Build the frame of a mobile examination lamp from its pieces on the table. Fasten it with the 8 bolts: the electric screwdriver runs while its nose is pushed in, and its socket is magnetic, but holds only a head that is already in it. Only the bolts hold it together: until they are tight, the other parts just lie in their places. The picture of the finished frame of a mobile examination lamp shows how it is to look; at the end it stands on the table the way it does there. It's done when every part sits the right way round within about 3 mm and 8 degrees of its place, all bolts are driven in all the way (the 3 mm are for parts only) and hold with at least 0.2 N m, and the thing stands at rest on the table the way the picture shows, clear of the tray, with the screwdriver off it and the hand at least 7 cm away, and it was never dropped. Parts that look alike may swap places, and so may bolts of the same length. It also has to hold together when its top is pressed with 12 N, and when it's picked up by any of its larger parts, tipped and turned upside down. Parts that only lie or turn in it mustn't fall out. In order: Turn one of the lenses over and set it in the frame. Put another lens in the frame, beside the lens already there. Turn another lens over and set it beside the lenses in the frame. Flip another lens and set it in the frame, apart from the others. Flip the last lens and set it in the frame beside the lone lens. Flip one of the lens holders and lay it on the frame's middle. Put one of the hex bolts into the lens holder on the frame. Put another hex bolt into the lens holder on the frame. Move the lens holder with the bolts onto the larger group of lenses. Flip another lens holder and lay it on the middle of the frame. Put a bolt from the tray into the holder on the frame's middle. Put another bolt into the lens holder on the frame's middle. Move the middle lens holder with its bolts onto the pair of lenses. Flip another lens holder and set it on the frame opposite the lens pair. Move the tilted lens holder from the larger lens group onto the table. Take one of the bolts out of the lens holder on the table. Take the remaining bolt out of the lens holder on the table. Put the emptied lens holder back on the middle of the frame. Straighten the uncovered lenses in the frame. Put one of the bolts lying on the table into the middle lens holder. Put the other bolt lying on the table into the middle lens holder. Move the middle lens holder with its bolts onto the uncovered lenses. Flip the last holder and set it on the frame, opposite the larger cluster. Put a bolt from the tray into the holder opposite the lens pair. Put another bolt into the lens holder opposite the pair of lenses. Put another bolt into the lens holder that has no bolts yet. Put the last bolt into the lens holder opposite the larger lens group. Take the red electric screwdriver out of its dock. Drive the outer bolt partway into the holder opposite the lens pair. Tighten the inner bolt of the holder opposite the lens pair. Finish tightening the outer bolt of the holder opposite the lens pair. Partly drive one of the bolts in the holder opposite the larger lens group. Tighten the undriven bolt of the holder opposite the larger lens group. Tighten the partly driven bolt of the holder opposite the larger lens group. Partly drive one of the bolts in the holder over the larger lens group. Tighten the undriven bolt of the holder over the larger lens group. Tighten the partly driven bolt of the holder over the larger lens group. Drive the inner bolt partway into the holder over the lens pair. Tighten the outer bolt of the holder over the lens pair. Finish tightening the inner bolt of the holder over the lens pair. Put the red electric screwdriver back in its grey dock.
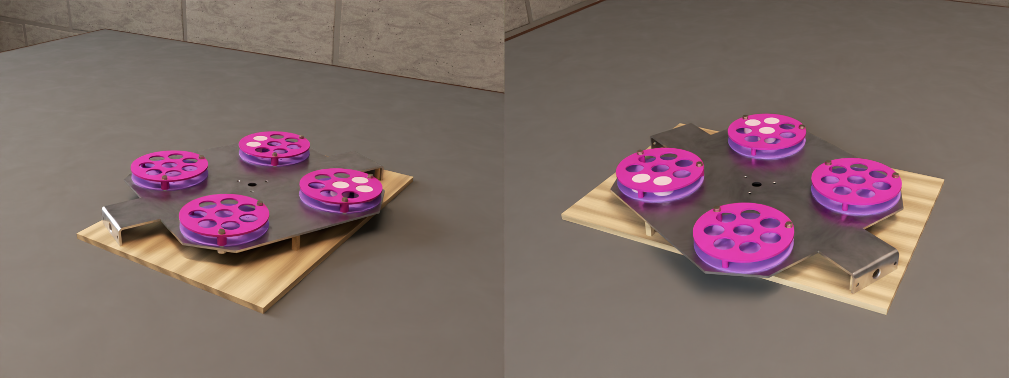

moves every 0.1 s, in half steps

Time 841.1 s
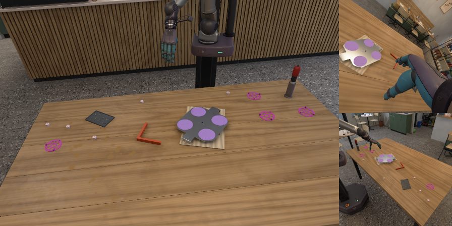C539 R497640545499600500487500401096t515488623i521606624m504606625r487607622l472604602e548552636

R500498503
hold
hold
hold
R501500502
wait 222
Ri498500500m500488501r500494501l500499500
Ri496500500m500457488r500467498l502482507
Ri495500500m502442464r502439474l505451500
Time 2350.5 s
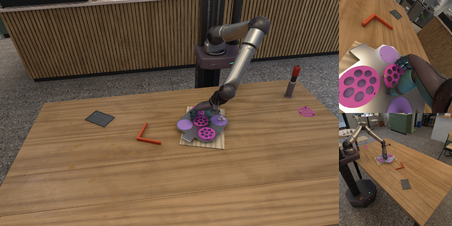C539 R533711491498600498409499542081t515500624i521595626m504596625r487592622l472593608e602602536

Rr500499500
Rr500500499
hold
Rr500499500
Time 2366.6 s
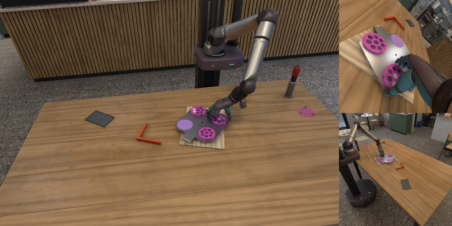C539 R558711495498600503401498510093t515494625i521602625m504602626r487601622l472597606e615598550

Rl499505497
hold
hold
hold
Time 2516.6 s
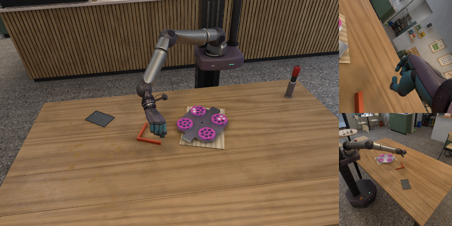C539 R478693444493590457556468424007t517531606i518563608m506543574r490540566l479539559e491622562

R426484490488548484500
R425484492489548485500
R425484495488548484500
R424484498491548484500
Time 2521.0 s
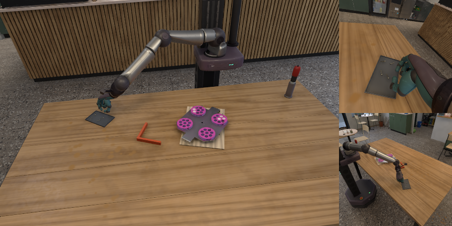C539 R393711518479594473420500560007t517531606i518563608m506543574r490540566l479539559e484627575

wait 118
R499504498500504500500
R495512494500510500500
R489524485500518500500
R486534481500526500500
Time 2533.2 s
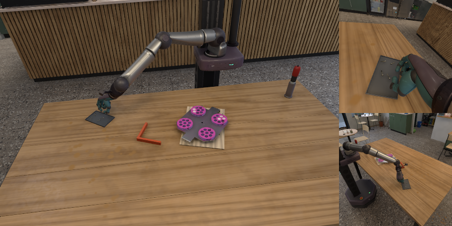C539 R393712517479594474422500562007t517531606i518563608m506543574r490540566l479539559e484630572

R486540481500526500500
R489542485500522500500
R495536494
R500528500
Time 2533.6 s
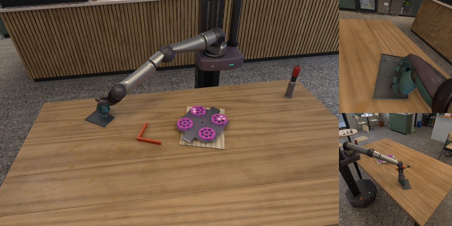C539 R390719514476594477431500572007t517531606i518563608m506543574r490540566l479539559e489647562

R501516502
R501510502
hold
hold
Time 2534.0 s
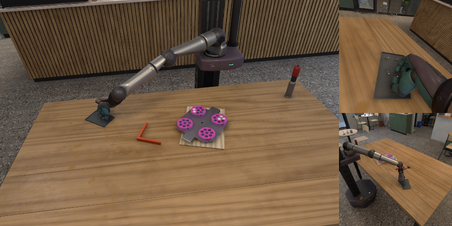C539 R390721514475594477432500573007t517531606i518563608m506543574r490540566l479539559e490650561

hold
hold
hold
hold
Rt501500501
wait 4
Rt500500501i500499500
R502500503t499504500i500495500
hold
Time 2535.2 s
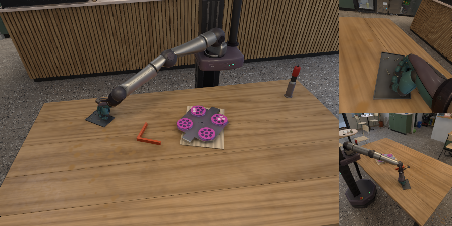C539 R390721514475594477431500573006t518532606i518562608m506543574r490540566l479539559e490651560

R502498503t500504500i501495500
Rt500502500i501495500
Ri501495500
Rt499497500i500495500
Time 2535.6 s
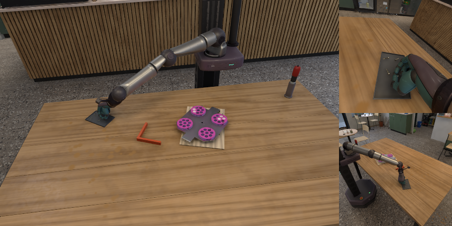C539 R390721514476594477432500573000t518536606i519555608m506543574r490540566l479539559e490650561

Rt500499499i500499499
Rt500501499i500499499m500500498r500500498l500500498
Rm500500497r500500497
Rm500500497l500500498
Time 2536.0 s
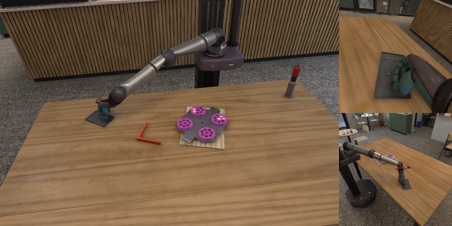C539 R390721514475594477432500573000t518536605i519553607m506543573r491540565l479539558e490650561

Rt500501500i500499500m500500497r499501498l500501498
hold
Rr500501499
Rt500501500i500499500r500500499
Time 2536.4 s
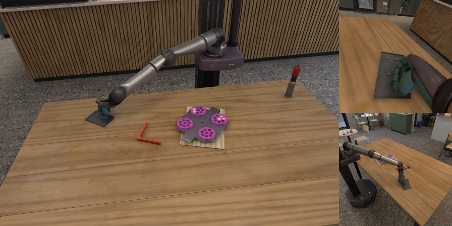C539 R390721514475594477432500573000t518537605i519551607m506543570r490541562l478540556e490650561

hold
hold
Rt500502500
hold
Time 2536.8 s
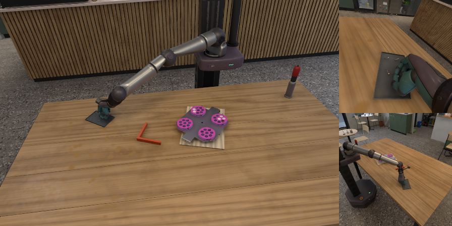C539 R390721514475594477432500573000t518537606i519551607m506543570r490541562l478540556e490650561

hold
Ri500498499
hold
hold
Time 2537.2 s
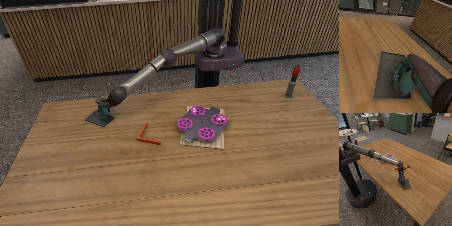C539 R390721514475594477432500573000t518538606i519551607m506543570r490541562l478540556e490650561

hold
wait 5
R502496503
R502494503
R501490502
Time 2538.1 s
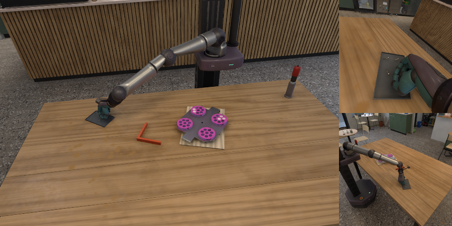C539 R390721514475594477432500573000t518538606i519551607m506543570r490541562l478540556e490650561

R501486502
R503484500
R503486500
hold
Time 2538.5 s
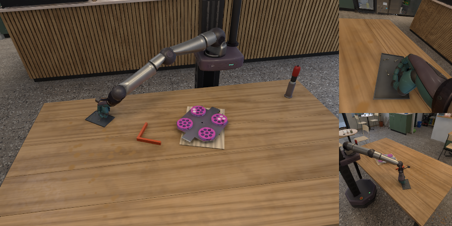C539 R390719514475594477432500573000t518538606i519551607m506543570r490541562l478540556e489648561

R502494503
hold
R502496503
hold
Rt500502499
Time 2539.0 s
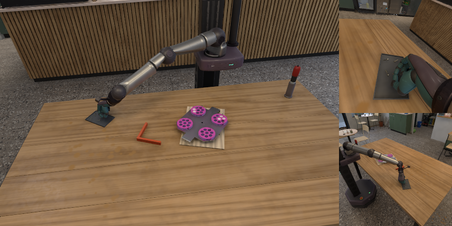C539 R390719514475594477432500573000t518538606i519551607m506543570r490541562l478540556e489647562

hold
hold
hold
hold
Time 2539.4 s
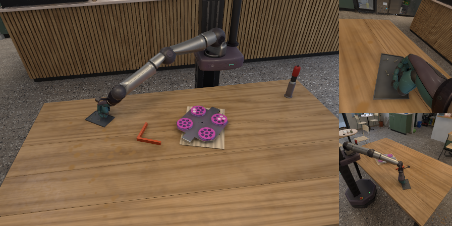C539 R390719514475594477432500573000t518538606i519551607m506543570r490541562l478540556e489647562

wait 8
R501496502
R501492502i500499500
R503488500498500501500t500501500r500500501
R509482496498496504500m500500501l501499501
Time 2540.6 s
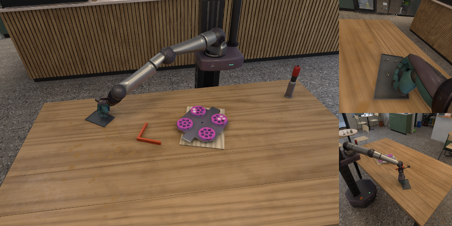C539 R390718514475594477432500573000t518538606i519551608m506543570r490541562l478540556e489647562

R517476493499492508500
R528474484498486511500r500500501
R541474478497480517500m500500501
R554480468496472522500l500500501
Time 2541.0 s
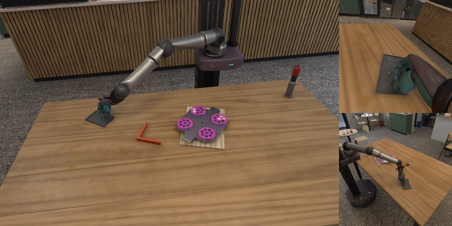C539 R393715511472592475427496569000t518538606i519551608m506543571r490541563l479539557e487636565

R563486464494468526500
R571492461494464526500
R574494459493462527500m500500501
R576496458493460525500
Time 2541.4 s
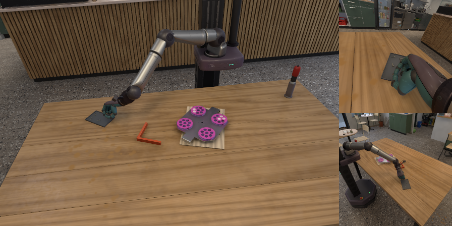C539 R401713505464588468419488557000t518538606i519551608m506543571r490541563l479539558e489622566

R574496459492458523500r500500501
R575496460492456520500
R576494462493454517500
R576494465493454515500e501474514
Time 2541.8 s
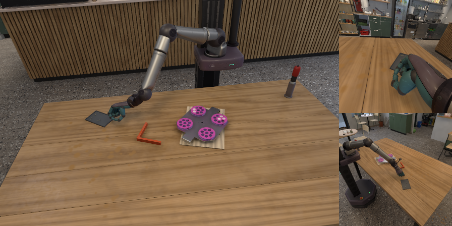C539 R413712497462581455409477535000t518538606i519551608m507543572r490541564l479539558e492615564

R576494465492452513500
R576494465493452510500
R574492466494450509500
R577490466496450505500
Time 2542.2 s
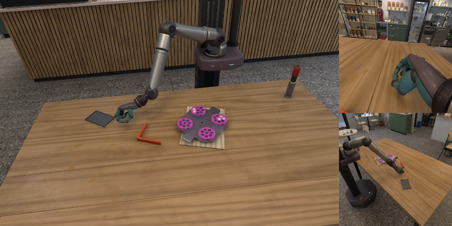C539 R425711491470577444405472512000t518538606i519551608m507543572r490541564l479539558e491612568

R577490469498450504500
R577490469501450502500
R575490470503450500500
R578488471506450498500
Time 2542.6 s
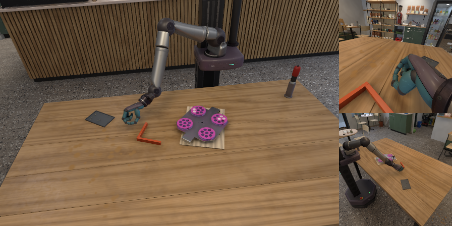C539 R437710485485577438406470486000t518538606i519551608m507543572r490541564l479539558e489610573

R579488473508452497500
R582486473511452495500
R583488475513454493500
R583486475517454493500
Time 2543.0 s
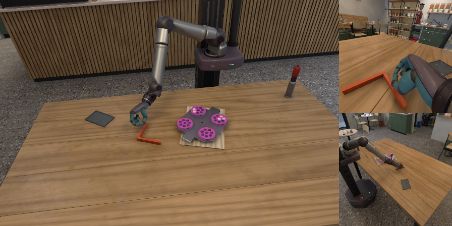C539 R451709480503581441412474460000t518538606i519551608m507543572r490541564l479539558e488608577

R584486476521456492500
R587486477526458491500
R588488478529460492500
R591486479533464494500
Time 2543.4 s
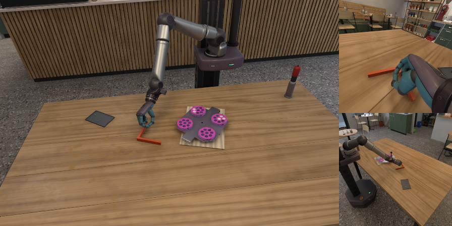C539 R463708477517586452421483441000t518538606i519551608m507543572r490541564l479539558e490604578

R593486482535468494500
R596486482539470496500
R597488484542474499500
R598488486544478503500
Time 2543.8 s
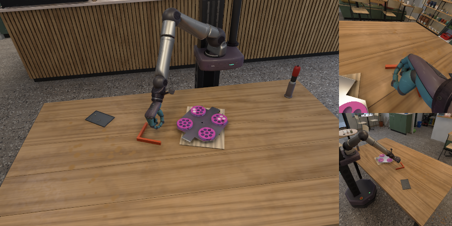C539 R479706474527593476434500425000t518538606i519551608m507543572r490541564l479539558e499596569

R599488487545484504500
R602488490546488509500
R601486493547494513500
R599486497547498518500
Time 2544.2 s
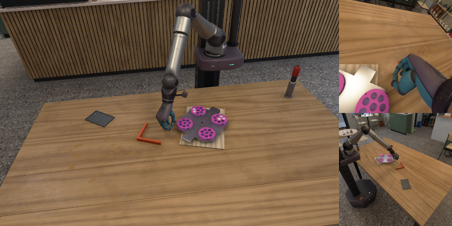C539 R495705473526597502440517422000t518538606i519551608m507543572r490541564l479539558e518588554

R596486500545502522500
R596486502543506526500
R594488506540510528500
R593488509536514533500
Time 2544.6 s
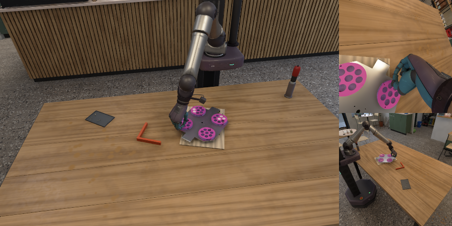C539 R510704473515596524435528429000t518538606i519551608m507543572r490541564l479539558e542585542

R590490511533516535500
R587490511530518538500
R584490513525520538500
R581492516521522539500
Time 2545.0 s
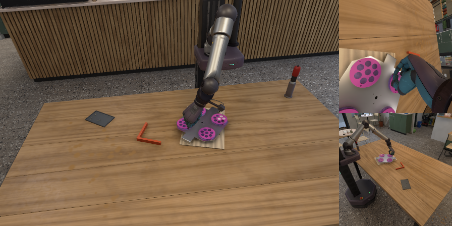C539 R523702475501592540424526440000t518538606i519551608m507543572r490541564l479539558e564588537

R577492518518522541500
R573492519513524542500
R568492520511522542500
R559492517507520537500
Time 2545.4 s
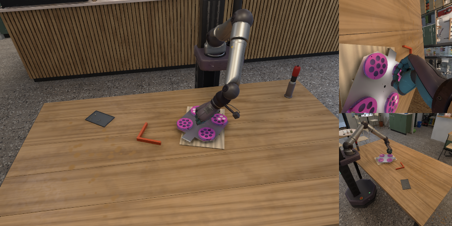C539 R533701478488587547414515451000t518538606i519551608m507543572r490541564l479539558e582594535

R549496516507518530500
R535496511506514523500
R524498510505510516500
hold
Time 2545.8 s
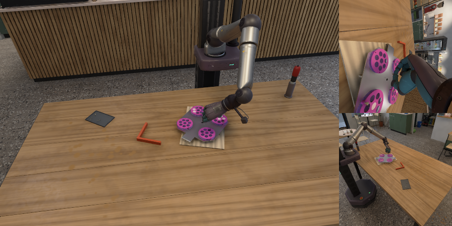C539 R541700480479583552408501460000t518538606i519551608m507543572r490541564l479539558e591599534

hold
hold
hold
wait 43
R500502500504500502500
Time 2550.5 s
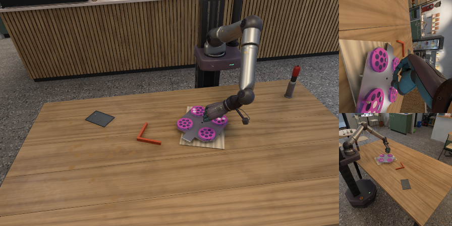C539 R542700481477582553408500461000t518538606i519551608m507543572r490541564l479539558e592600534

R502506499511500505500
R502512496521500509500
R503516493532500514500
R503520490539500516500
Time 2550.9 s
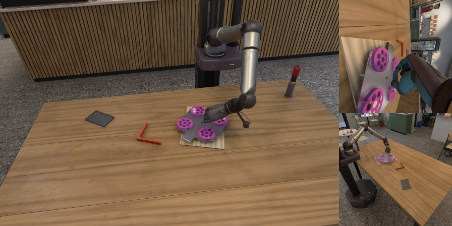C539 R542701480474576560408499461000t518538606i519551608m507543572r490541564l479539558e592606531

R503524490543500518500
R503524490543500518500
R504526492543500518500
R503526493538500515500
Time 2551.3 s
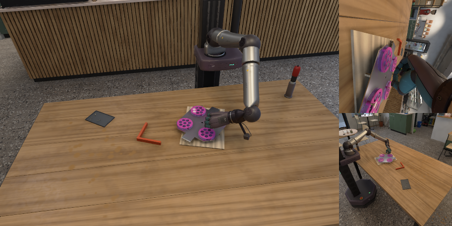C539 R542704479468557575408499461000t518539606i519551608m507543572r490541564l479539558e591622526

R502526496531500512500
R499524498520500508500
R498520501
R498514501
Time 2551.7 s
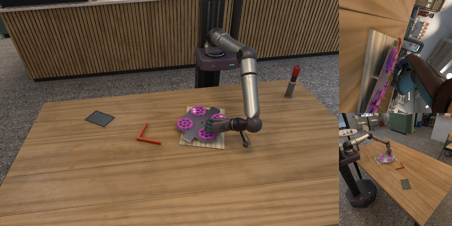C539 R543708478465544583408500461000t518539606i519551608m507543572r490541564l479539558e589635523

R500510503
hold
hold
R498500501
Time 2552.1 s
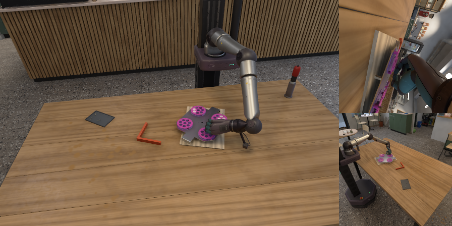C539 R543709478465544583408500461000t518539606i519551608m507543572r490541564l479539558e589637523

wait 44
R498500501
hold
hold
hold
